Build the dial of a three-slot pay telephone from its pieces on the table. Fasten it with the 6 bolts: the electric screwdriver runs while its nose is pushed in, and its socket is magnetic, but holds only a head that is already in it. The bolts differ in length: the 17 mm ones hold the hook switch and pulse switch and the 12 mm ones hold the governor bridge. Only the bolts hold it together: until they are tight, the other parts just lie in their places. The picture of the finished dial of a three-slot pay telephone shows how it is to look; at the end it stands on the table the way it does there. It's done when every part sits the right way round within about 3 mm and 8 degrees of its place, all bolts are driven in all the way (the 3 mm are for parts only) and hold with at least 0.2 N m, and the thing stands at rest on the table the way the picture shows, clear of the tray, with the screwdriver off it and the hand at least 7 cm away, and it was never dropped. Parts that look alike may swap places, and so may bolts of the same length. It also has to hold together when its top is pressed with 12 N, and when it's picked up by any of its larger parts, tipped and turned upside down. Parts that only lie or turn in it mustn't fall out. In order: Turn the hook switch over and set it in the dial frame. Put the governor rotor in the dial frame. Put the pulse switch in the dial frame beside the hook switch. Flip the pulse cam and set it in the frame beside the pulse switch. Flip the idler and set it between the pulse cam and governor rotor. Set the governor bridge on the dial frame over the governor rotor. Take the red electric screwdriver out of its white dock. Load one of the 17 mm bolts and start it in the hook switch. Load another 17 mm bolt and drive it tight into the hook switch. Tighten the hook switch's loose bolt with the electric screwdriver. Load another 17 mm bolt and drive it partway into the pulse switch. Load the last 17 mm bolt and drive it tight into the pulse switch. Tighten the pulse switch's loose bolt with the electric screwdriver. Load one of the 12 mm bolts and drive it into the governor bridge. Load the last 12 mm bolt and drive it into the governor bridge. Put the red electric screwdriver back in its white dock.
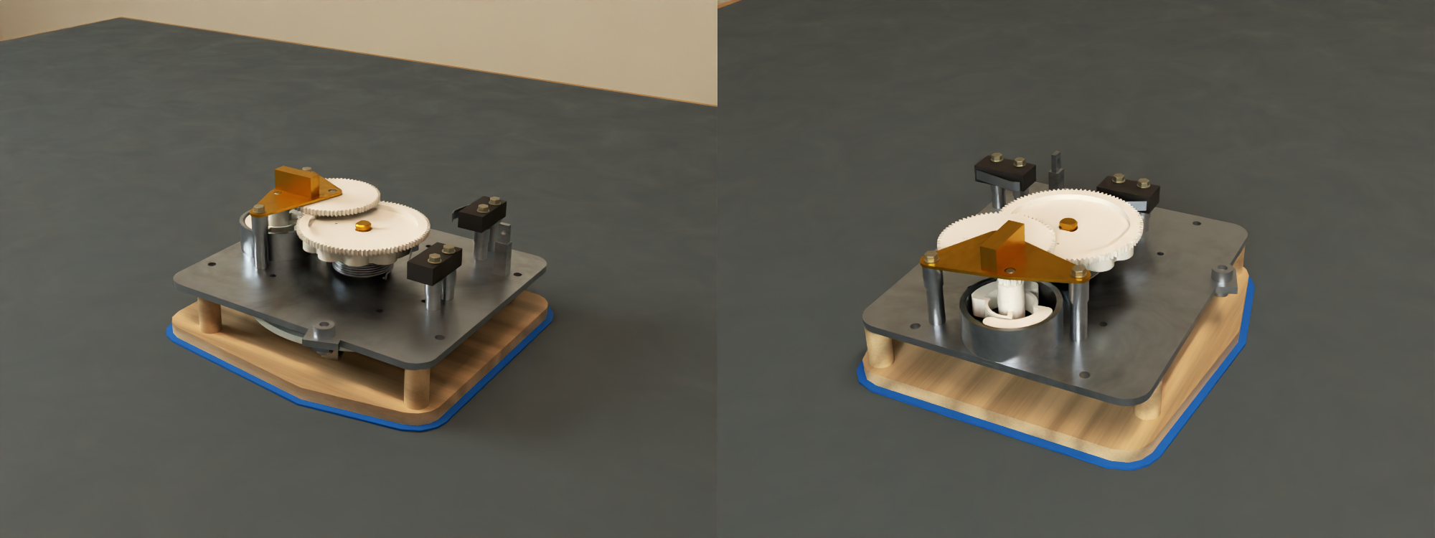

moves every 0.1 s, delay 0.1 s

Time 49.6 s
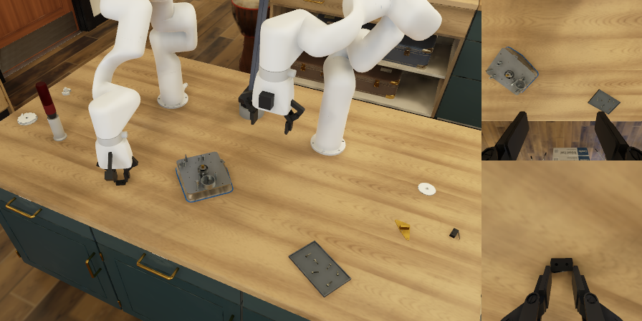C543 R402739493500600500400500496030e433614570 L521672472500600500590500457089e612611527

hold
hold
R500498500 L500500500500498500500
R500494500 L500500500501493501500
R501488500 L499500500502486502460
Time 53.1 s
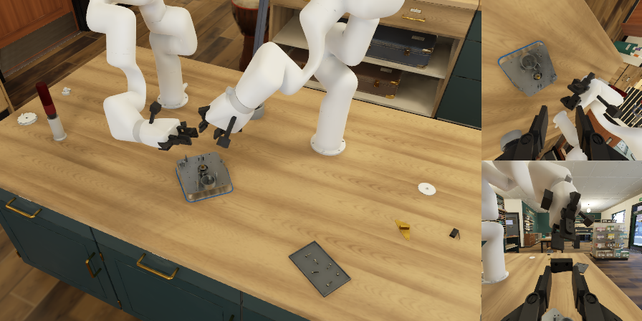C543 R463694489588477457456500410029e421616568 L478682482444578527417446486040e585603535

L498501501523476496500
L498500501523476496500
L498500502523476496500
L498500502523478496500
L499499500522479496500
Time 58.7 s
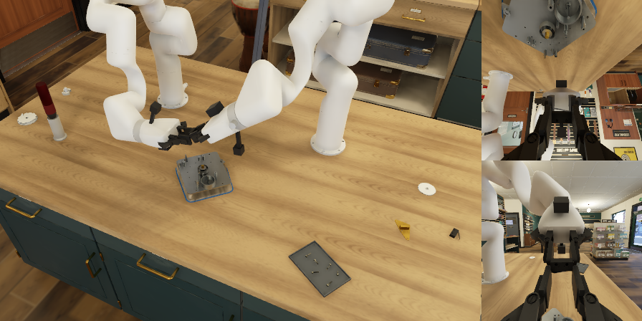C543 R463694489588477457456500410029e421616568 L470689486430563534457500410030e578603533

hold
hold
hold
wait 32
R500500500500500500514
R500500500500500500512
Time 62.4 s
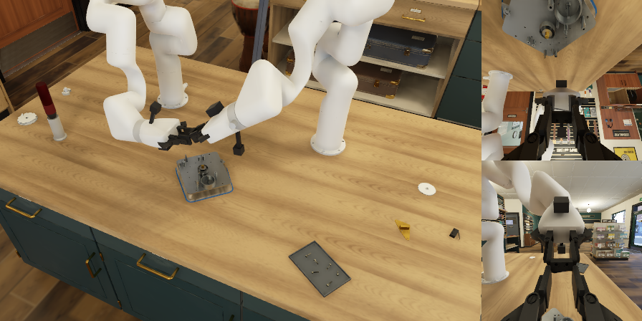C543 R463694489588477458457500410029e421616568 L470689486430563534457500410029e578603533

hold
hold
R499500501 L500499499
R495501502 L502498498
R490502504 L504496497
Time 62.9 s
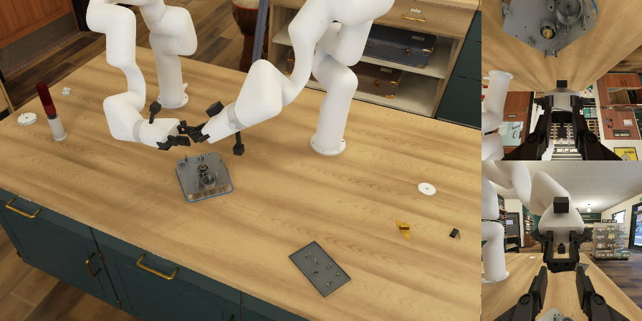C543 R463694490588477458457500410041e421616568 L470689487430563534457500410029e578603533

R484504508 L507494496499500500500
R481506510502500503500 L507495497496501498500
R481506509505500509500 L502502500490503495500
R485503506507500516500 L496510506485505491500
R488503504510499523500 L490516510479506488500
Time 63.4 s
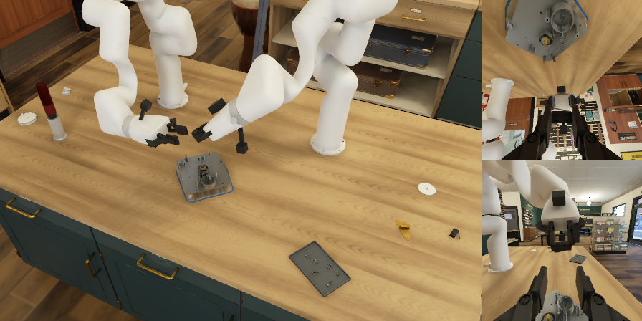C543 R454696494589488456456501410041e419615571 L472688486434569529453493412029e581603534

R486502502513499527500 L486520511475508486500
R475500503513500528500 L484523513475510483500
R465500507513500527500 L484522511476510483500
R456499508512500526500 L484521511477511483500
R451498509512500525500 L484521512478512481500
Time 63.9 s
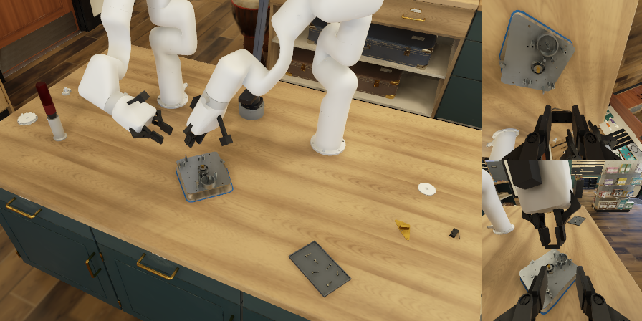C543 R440697497582540460456500410041e425605593 L464699491461592502434474429029e574603535

R449498513512500525500 L485521512480512479500
R449498516512499526500 L485520512482513478500
R450498518512499526500 L485519511483512477500e458513500
R456498519513499526500 L486518510484511477500
R463498516514499527500 L488519511487510479500
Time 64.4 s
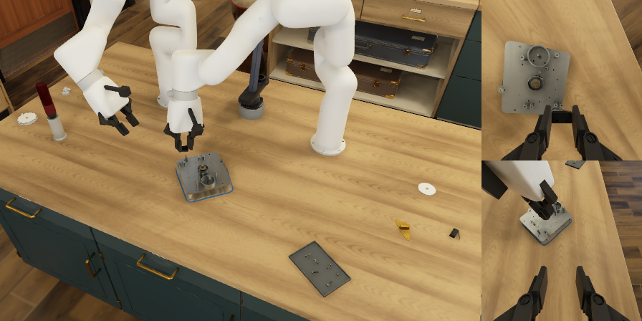C543 R413696505553580473456499410041e427603605 L456710498496596474412484456029e555607532

R472499513514499528500 L491520508490508483500
R484500508514499528500 L495520505494505489500
R491500505513500526500 L498517503497502495500
R497500503510499520500 L500514500499501498500
R498501502507500513500 L500509500
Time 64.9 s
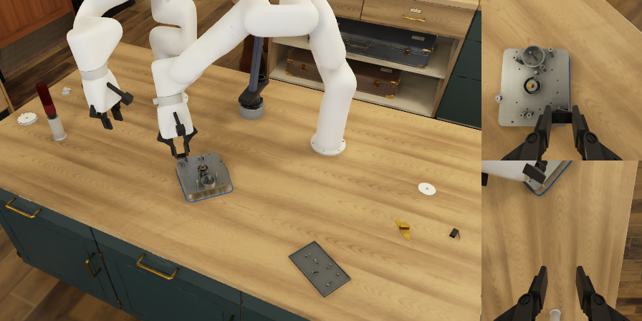C543 R401695510509599495456499410041e430602609 L452721501514591461406500466029e539615534

R500502501504500507500
R501501501
hold
hold
hold
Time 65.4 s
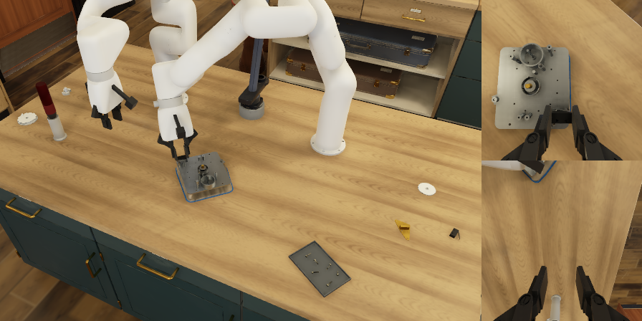C543 R401696511500600499456499410041e431602609 L453722501514591461406500467029e538616534

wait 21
L500501500
L500502499
L500504499
L500504499
L500504499500500499500
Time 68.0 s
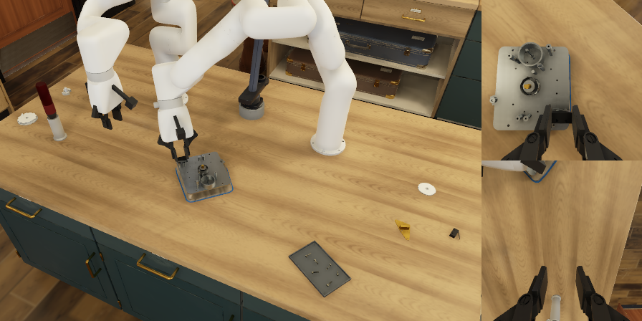C543 R401696511500600499456499410041e431602609 L452723501514591461406500467029e537616534

L500503499
hold
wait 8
L500501500
L500502499
hold
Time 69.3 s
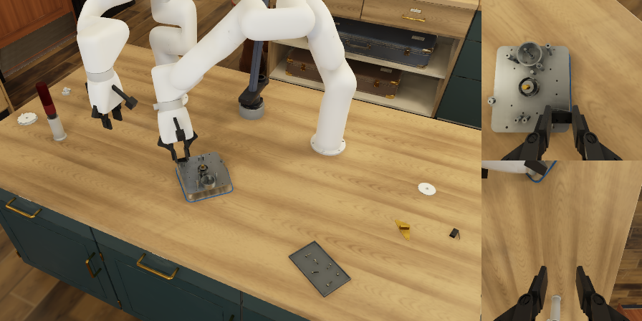C543 R401696511500600499456499410041e431602609 L452724501514591461406501467029e536617534

L500501500
L500502501
hold
L500500500
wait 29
L500500500500500500514
L500500500500500500505
hold
hold
hold
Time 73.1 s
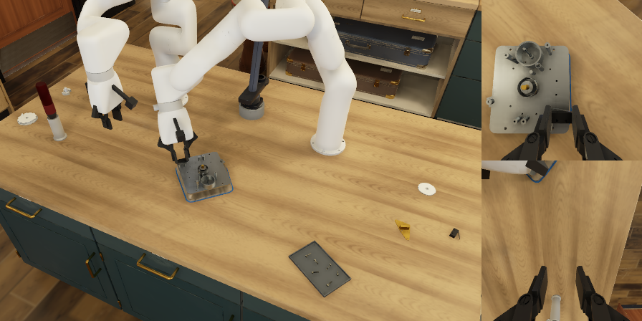C543 R401696511500600499456499410041e431602609 L452725500514591461406501467029e536617534

hold
hold
hold
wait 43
R498499503 L500499500
R494499507 L500497500
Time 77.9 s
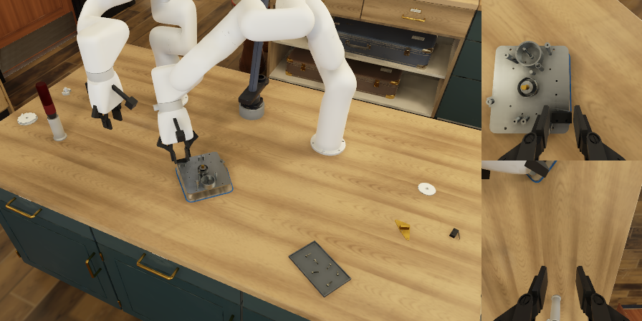C543 R401696511500600499456499410041e431602609 L452725500515591461406501467034e536617534

R487498515500500500540 L500492500
R481497524500500500540 L499487501
R476496530500501500540 L499482501501500500500
R474497534500501500539 L500479500502500501500
R475498537500502500500 L503478494505499502500
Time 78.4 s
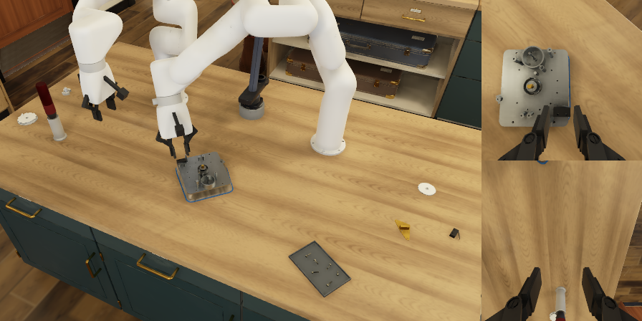C543 R391694523500600499456499410063e432603616 L452718501514591462406501467034e538616534

R478498537500504500500 L509482489510500503500
R480500539501505500500 L517486479512500504500
R481501539501506500500 L522490471512500504500
R483504539501507500500 L528493466510499503500
R486509539500507500500 L533493464508499503500
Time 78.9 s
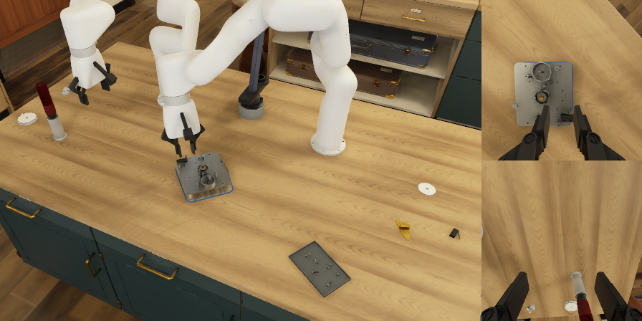C543 R380694544500600499448499415089e437605629 L460710490509597478406501467034e549610530

R490515538500507500500 L535492465506500503500
R493519534500507500500 L537491464505500502500
R496517525501505501500 L536491469505500502500
R498513519501503500500 L539490470505500502500
R499507510500502500500 L540491472505500501500
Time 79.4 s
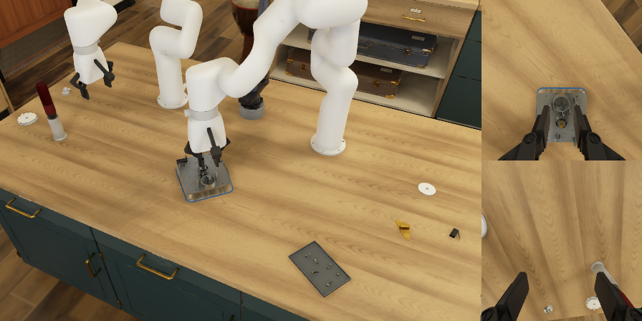C543 R376702561500600499439500421089e443609637 L480705472504599488406500466034e562605529

L541492474505500501500
L543492475504499501500
R500500500 L543492478503500501500
L544491481503500501500
L546491482503499501500
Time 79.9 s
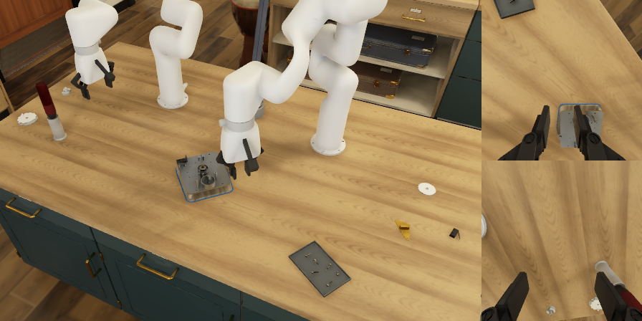C543 R375704563500600499438499422089e444609638 L503701458501600496406500467034e573603531

L544491486503500501500
L544492487
L535493491502500500500
L524496495
L514496496
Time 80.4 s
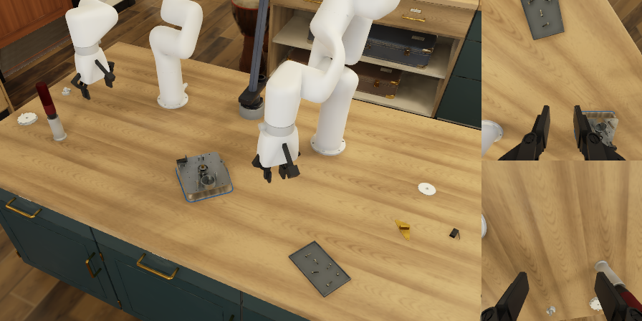C543 R375704563500600499438499422089e444609638 L525696451500600500406500466034e582603535

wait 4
L500500500
hold
hold
hold
R496500501500502500500
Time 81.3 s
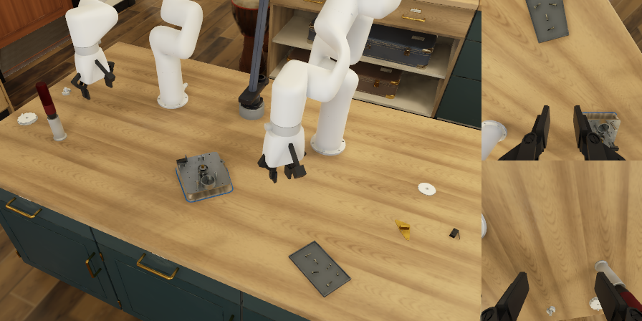C543 R375703563500600499438499422089e444609638 L527696451500600500406500466034e583603536

R485499505500508500500e500495488
R467500511500518500500e497490474
R448502521500529499500e489486461
R432505535500538499500e478486454
R422511552500544500500e466489453
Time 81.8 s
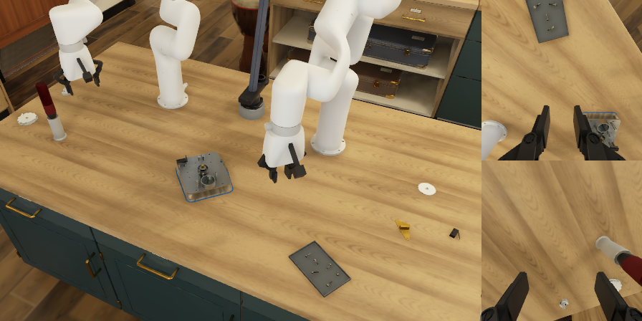C543 R358704570501600499415500447089e442605627 L527696451500600500406500466034e583603536

R422518568501546500500
R428524581501546501500
R441526584501542501500
R458525579501535501500e454509494
R474520561501525502500
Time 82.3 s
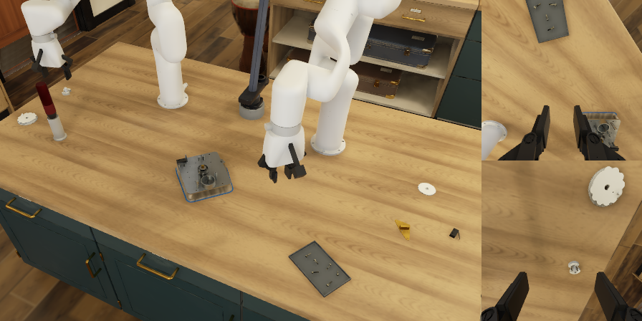C543 R321715609502600500403502526089e417604608 L527696451500600500406500466034e583603536

R487513536500514502500
R495505511500505501500
hold
hold
R501500499
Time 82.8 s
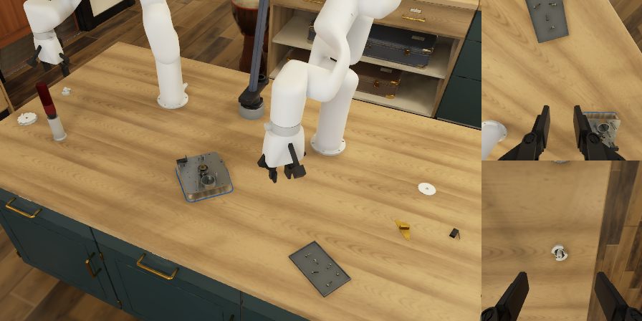C543 R316720623500600500410500544089e407607609 L527696451500600500406500466034e583603536

hold
hold
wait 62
R500500501
R503502504504501498500
R507505508508502495500
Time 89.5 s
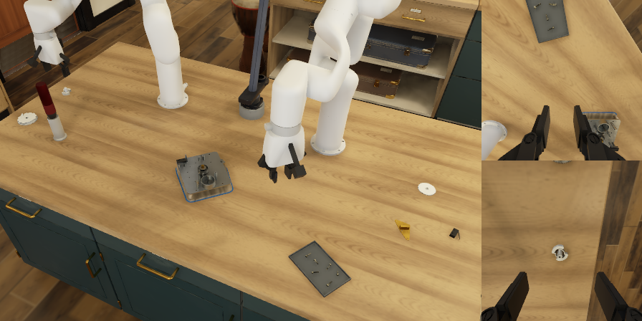C543 R316720623500600501410500544089e407607609 L527696451500600500406500466034e583603536

R514511513514504490500
R520515520521507487500
R524518522525507485500
R523517524526507485500
R518517520522506488500
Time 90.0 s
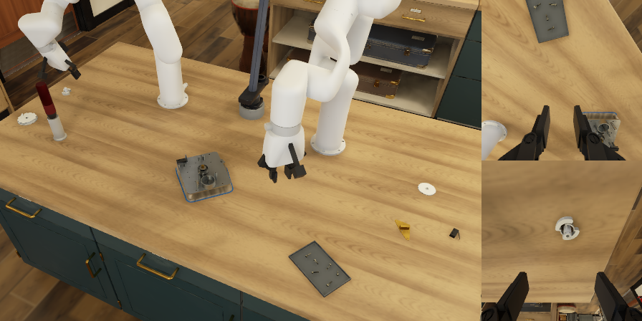C543 R326727632523592532415502553089e400609606 L527696451500600500406500466034e583603536

R512517515517504492500e476515490
R506519508510502495500
R502519502
R500514499
R500510500
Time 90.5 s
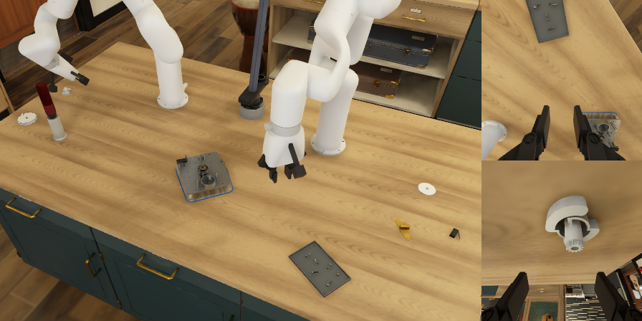C543 R330737638535580549419500558089e389616600 L527696451500600500406500466034e583603536

R500505501
hold
R500500500
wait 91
R500497500
R500492500
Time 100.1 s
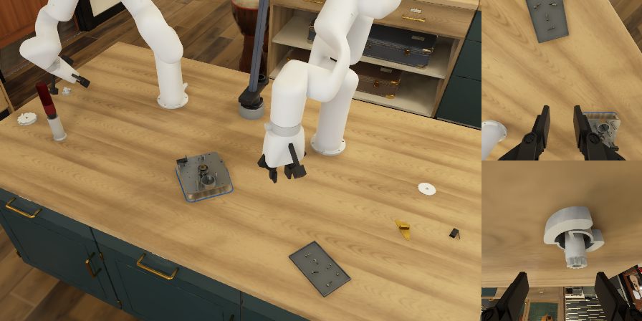C543 R330738638535580549419500558089e388618600 L527696451500600500406500466034e583603536

R499485499
R499481498499499500500
R495481495494496502500
R492485492488494504460
R489491488483491506460
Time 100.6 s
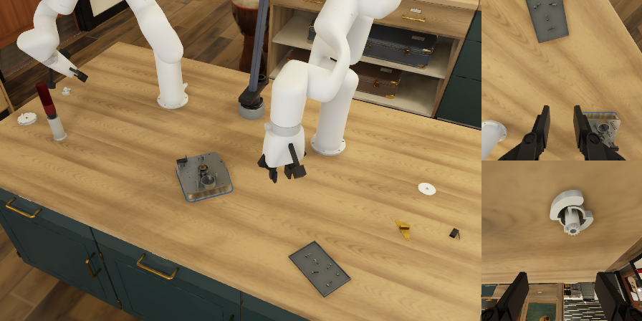C543 R329731637532583546417501556089e393614602 L527696451500600500406500466034e583603536

R485496483479487507460
R483498480476485509460
R483500481476485511460
R485504484479487511460
R489507487484490509466
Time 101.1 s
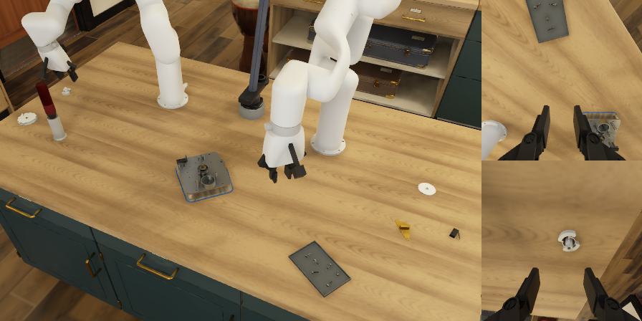C543 R321728628511598516406505533058e402609608 L527696451500600500406500466034e583603536

R494512493490494506500
R497516498496497504500
R500517499
R500513500
R499507501499500501500
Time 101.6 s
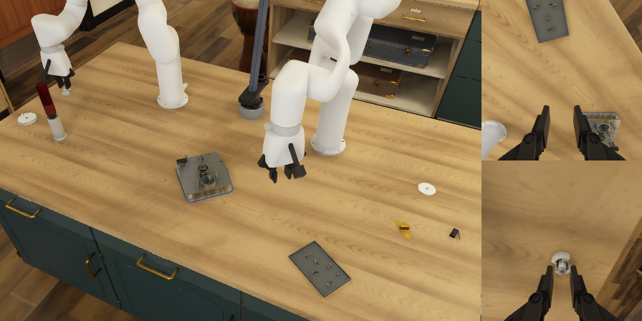C543 R318735624501600502402500522024e399610610 L527696451500600500406500466034e583603536

R501505500499500500500
R500502499
hold
hold
hold
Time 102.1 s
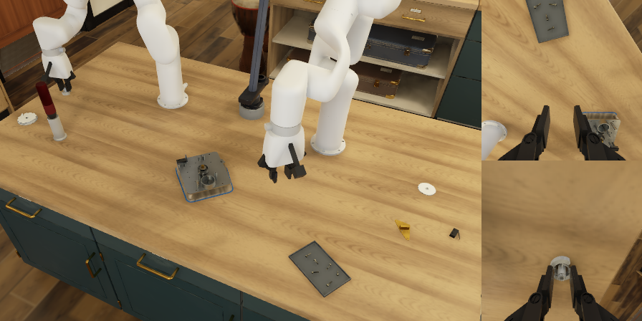C543 R318737624500600501402500522024e398610610 L527696451500600500406500466034e583603536

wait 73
R500500500500500500476
hold
hold
hold
hold
hold
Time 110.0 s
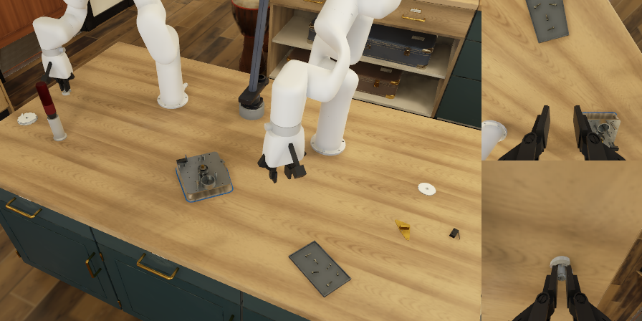C543 R318737624500600501402500522011e398610610 L527696451500600500406500466034e583603536

hold
R500496500 L506501499500499500500
R500492500 L514503497500497500507
R500484500 L528506494501495501500
R501477498 L539508492501493501500
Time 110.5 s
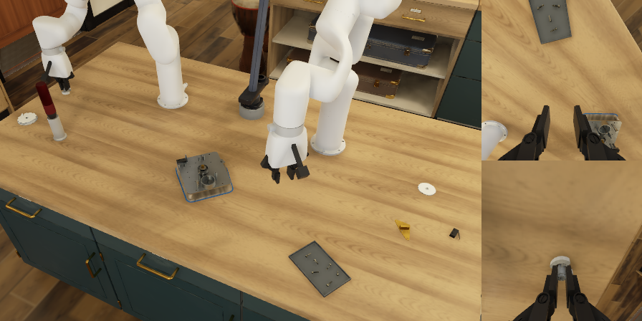C543 R318735624500600501402500522011e399610610 L530696450500600500407500464034e584603536

R499470490500502500500 L547510491500491501500
R499466481500505499500 L547512492500491500500
R501464474500507499500 L546511492500490500500
R503463470500508500500 L547511492501490500500e507501500
R505463466500508500500 L548512491501491500500
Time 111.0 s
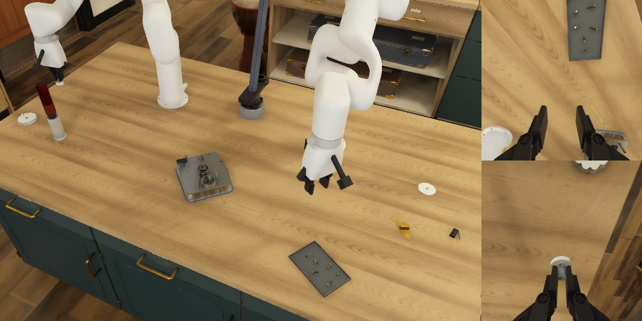C543 R318719617500600501404500529011e410606609 L554702445499600501414500450041e588603539

R506461464500508500500 L548512492500491500500
R505461465500509499500 L549513493500490500500
R505461466500509499500 L550512492500490500500
R507461468500509499500 L550511493501492500500
R508461468500508500500 L550508493500493500500
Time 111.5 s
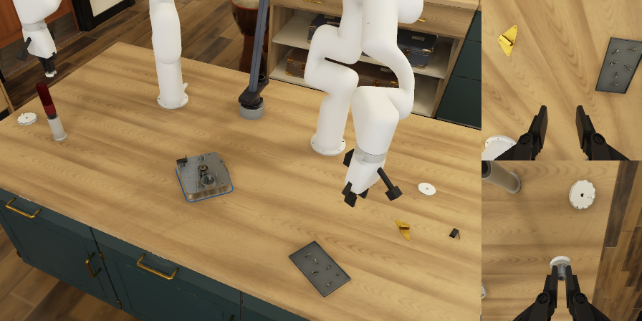C543 R321698598500600501410499544011e422603609 L581709441498600502424500435041e588603536

R510462468500509499500 L550507493500494500500
R512460467500509499500 L552507492500495500500
R513459469500509500500 L551507492500496500500
R513460471500509500500 L551507493500497500500
R514465470500509499500 L551508493500498500500
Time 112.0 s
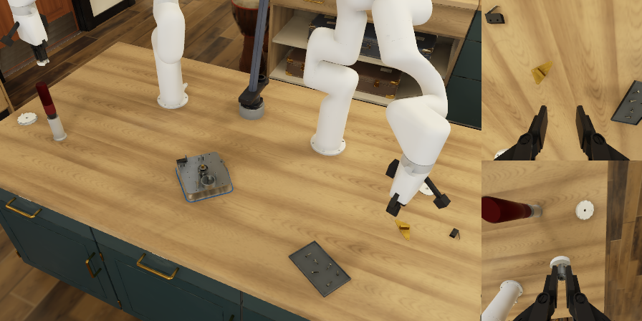C543 R327676581499600501419499559011e429602610 L609713437497600503432500427041e584604526

R516472469500509499500 L549509494500498500500
R518481463500511499500 L548510496
R520488459499513500500 L549511498
R524497457500513500500 L549512500
R525500458500513500500 L547512502
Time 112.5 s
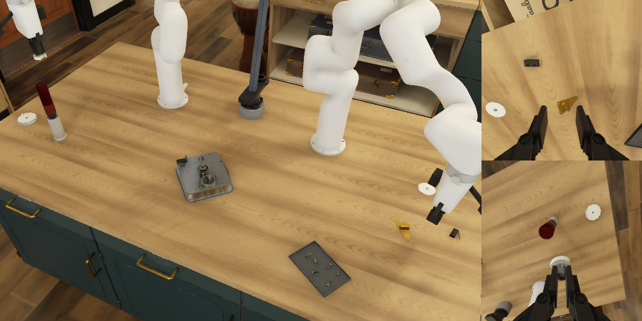C543 R336662561500600501433499574011e431602609 L637718434497600503434500425041e581609507

R528501457499514500500 L542514503
R529501460499514500500 L531516503
R532500459500513500500 L517516501
R535500459500513500500 L509512502
R536499461500514500500 L501506499
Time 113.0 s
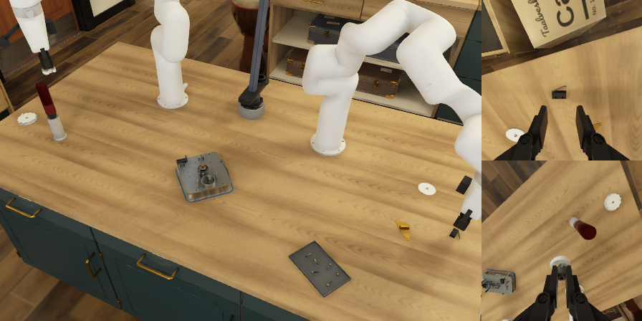C543 R352662538500600501454499589011e433603607 L657726435496600503434500425041e587617495

R536499463499514500500
R536500464500513500500
R537501464500514500500 L500500500
R539501466500513500500
R540500467499513500500
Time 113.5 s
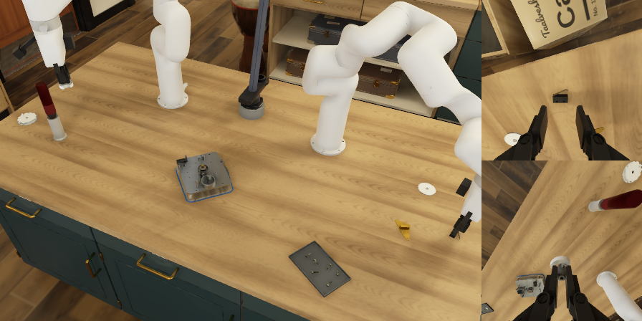C543 R372662518499600501479499598011e432603605 L657728435497600503434500425041e587617494

R540499470499513500500
R541499472500513500500
R544501474500513499500
R545500476499513500500
R544504479500512500500
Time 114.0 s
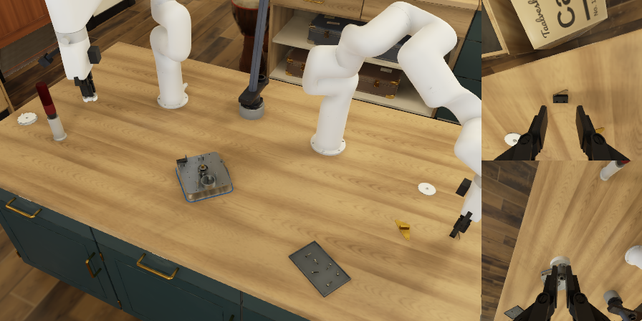C543 R395662501500600501505499600011e431603601 L657728435497600503434500425041e587617494

R544509481500512500500
R542518483500511500500
R541524483499510500500
R539530485500510500500
R539530486499509500500
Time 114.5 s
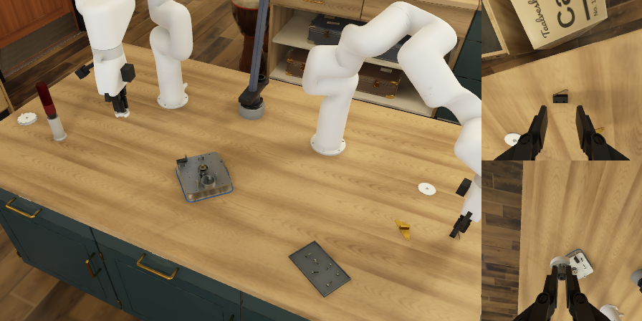C543 R419669490500600501526499596011e429604596 L657728435497600503434500425041e587617494

R540531487499509500500
R539530488499509500500e490505484
R541532490500509500500
R540530493499509500500
R541529495499509500500
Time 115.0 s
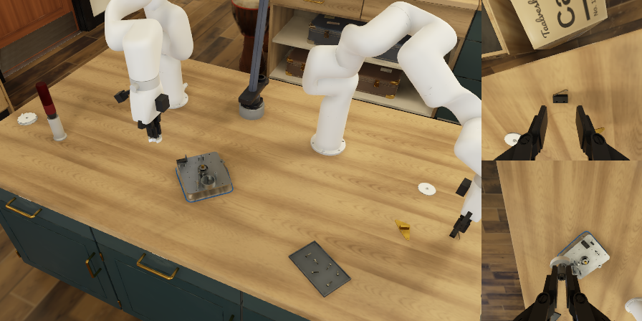C543 R441686483500600501544499590011e425606587 L657728435497600503434500425041e587617494

R542530496500510500500
R541529497500509500500
R542528498499509500500
R540529500499508500500
R533527501499507500500
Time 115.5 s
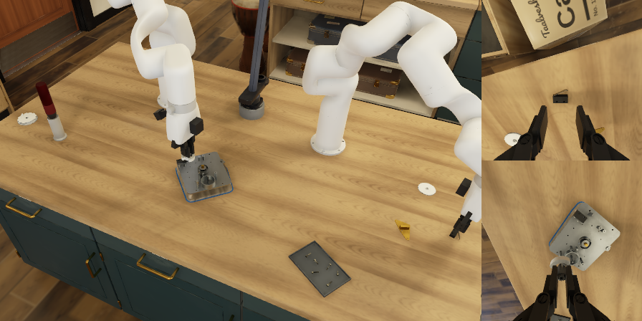C543 R464702481500600501559499581011e425611575 L657728435497600503434500425041e587617494

R522526500499505500500
R512524500
R504518500500501500500
R501510500
R501504500
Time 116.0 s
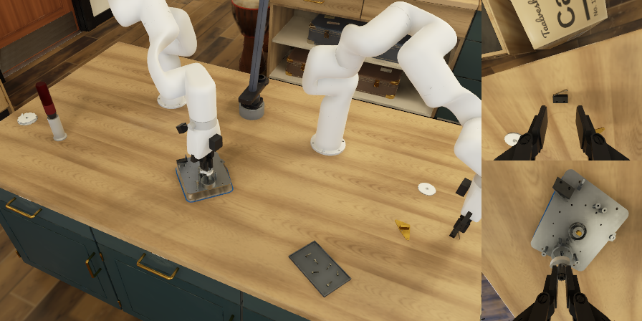C543 R474716481499600500565500576011e427616568 L657728435497600503434500425041e587617494

R499502500
hold
hold
hold
hold
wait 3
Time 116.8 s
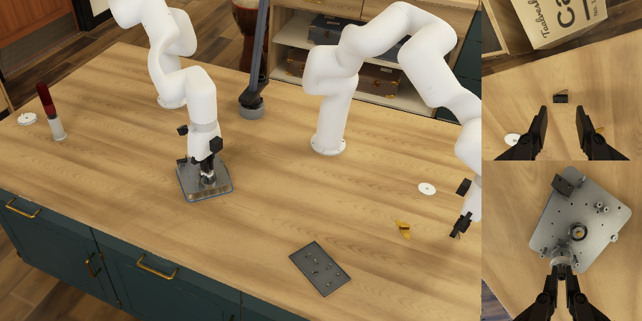C543 R475717481500600500565500576011e427616567 L657728435497600503434500425041e587617494

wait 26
R500501499
R500502499500501499500
R500504500
R500505500499501499500
R501505500
R500503500
